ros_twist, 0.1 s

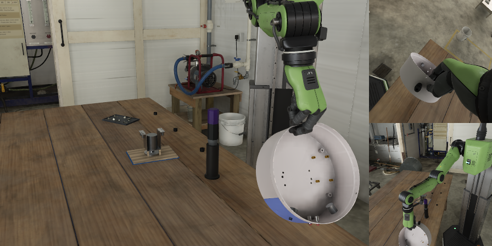R 634 -53 261, -44 -26 -86, 70 51 -51, 0, tips 16 46 121, 22 53 124, 6 55 124, -10 43 56. Base. Camera 1412 -175 508, -94 -15 -31, -15 99 -1

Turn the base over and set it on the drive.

twist: {linear: {x: -0.068, y: -0.191, z: 0.006}, angular: {x: -0.01, y: -0.03, z: -0.33}}
gripper: {position: 0.000}
thumb: {thumb_x: 0.000, thumb_y: 0.000, thumb_z: 0.000}
index: {index_x: 0.004, index_y: 0.009, index_z: 0.008}
middle: {middle_x: 0.000, middle_y: 0.000, middle_z: 0.000}
ring: {ring_x: 0.000, ring_y: 0.000, ring_z: 0.000}
cmd_vel: {linear: {x: -0.001, y: 0.000}, angular: {z: -0.02}}
